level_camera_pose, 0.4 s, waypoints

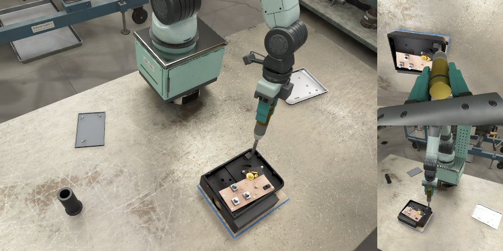R 257 584 495, 6 99 -15, 64 7 76, 33. Camera 829, 6 80 60, 100 -8 0
R564646374506599485564507576033

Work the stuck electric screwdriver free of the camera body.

R563646373507599490564503576000
